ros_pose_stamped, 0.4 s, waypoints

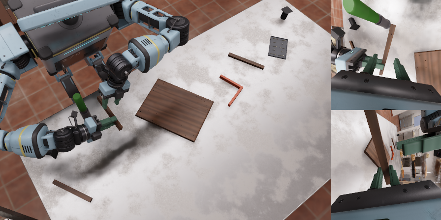R 497 -63 922, 0 94 -34, 1 34 94, 18. L 449 -36 971, 0 -34 -94, 0 94 -34, 46. Base. Camera 1039 -201 1961, -39 29 -88, 59 81 1
right_pose: {position: {x: 0.4969, y: -0.0629, z: 0.9216}, orientation: {x: -0.005, y: -0.818, z: -0.575, w: 0.001}}
right_gripper: {position: 0.0183}
left_pose: {position: {x: 0.4487, y: -0.0363, z: 0.9705}, orientation: {x: 0.001, y: -0.985, z: 0.175, w: 0.003}}
left_gripper: {position: 0.0463}
base: {forward: 0.0000, left: 0.0000, turn_left: 0.000}

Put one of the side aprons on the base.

right_pose: {position: {x: 0.4970, y: -0.0630, z: 0.9216}, orientation: {x: -0.005, y: -0.818, z: -0.576, w: 0.001}}
right_gripper: {position: 0.0002}
left_pose: {position: {x: 0.4544, y: -0.0506, z: 0.9245}, orientation: {x: 0.002, y: -0.984, z: 0.178, w: 0.005}}
